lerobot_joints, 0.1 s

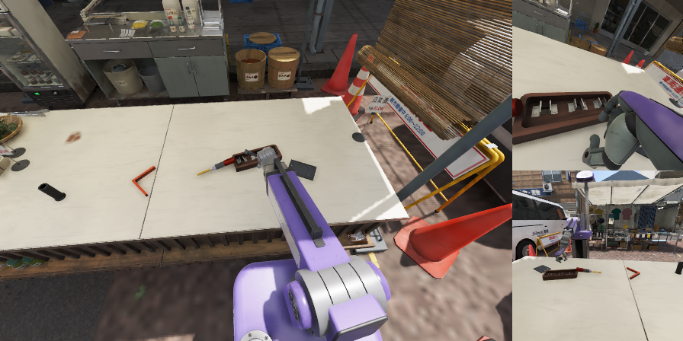R joints -9 74 33 -20 -37 54, 665 81 846, 11 23 -97, 88 -47 -1, 12, tips 17 25 104, 17 69 105, 6 36 87, -8 31 78, -19 32 71. Torso joints 683. Base. Head -5 54. Camera 29 165 1653, 59 -5 -81, -9 -100 0
{"j1.pos": -8.9, "j2.pos": 73.5, "j3.pos": 33.1, "j4.pos": -19.5, "j5.pos": -37.3, "j6.pos": 53.6, "grip.pos": 13, "thumb_x.pos": 17.1, "thumb_y.pos": 25.5, "thumb_z.pos": 104.0, "index_x.pos": 17.4, "index_y.pos": 68.8, "index_z.pos": 105.1, "middle_x.pos": 6.3, "middle_y.pos": 36.1, "middle_z.pos": 87.0, "ring_x.pos": -8.5, "ring_y.pos": 31.4, "ring_z.pos": 77.8, "little_x.pos": -18.8, "little_y.pos": 32.3, "little_z.pos": 71.1, "t1.pos": 682.9, "forward.pos": 0.0, "left.pos": 0.0, "turn_left.pos": 0.0, "pan.pos": -5.0, "tilt.pos": 54.0}

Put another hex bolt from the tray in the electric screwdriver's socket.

{"j1.pos": -7.0, "j2.pos": 74.7, "j3.pos": 48.1, "j4.pos": -27.8, "j5.pos": -50.8, "j6.pos": 69.8, "grip.pos": 0, "thumb_x.pos": 17.0, "thumb_y.pos": 33.8, "thumb_z.pos": 104.2, "index_x.pos": 18.1, "index_y.pos": 61.4, "index_z.pos": 104.3, "middle_x.pos": 6.6, "middle_y.pos": 35.8, "middle_z.pos": 87.1, "ring_x.pos": -8.5, "ring_y.pos": 31.5, "ring_z.pos": 78.2, "little_x.pos": -17.8, "little_y.pos": 32.3, "little_z.pos": 71.6, "t1.pos": 682.9, "forward.pos": 0.0, "left.pos": -0.1, "turn_left.pos": 0.0, "pan.pos": -5.1, "tilt.pos": 54.0}
